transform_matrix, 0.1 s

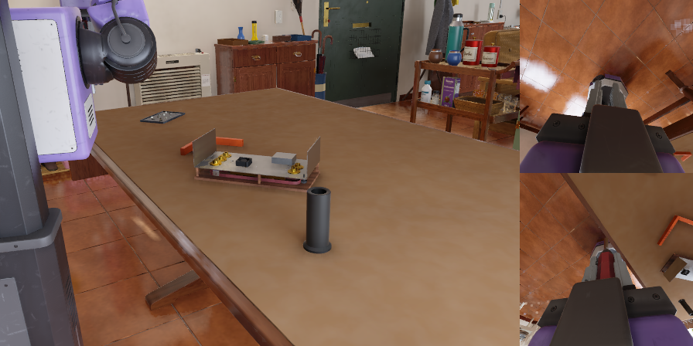R 544 -117 1047, 0 0 -100, -11 -99 0, 28. L 320 541 940, 0 -1 -100, 74 -67 1, 19. Base. Camera -827 -286 1155, 91 -20 -35, -22 -97 -2
right matrix: 0.994 -0.111 0.001 0.544 -0.111 -0.994 0.004 -0.117 0.000 -0.004 -1.000 1.047; gripper: 0.028
left matrix: 0.671 0.741 -0.002 0.320 0.741 -0.671 -0.009 0.541 -0.008 0.005 -1.000 0.940; gripper: 0.019
base: 0.000 0.000 0.000

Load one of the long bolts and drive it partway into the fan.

right matrix: 0.989 -0.145 0.000 0.539 -0.145 -0.989 0.004 -0.137 0.000 -0.004 -1.000 1.048; gripper: 0.000
left matrix: 0.697 0.717 -0.003 0.338 0.717 -0.697 -0.009 0.529 -0.009 0.005 -1.000 0.940
base: 0.000 0.000 0.014
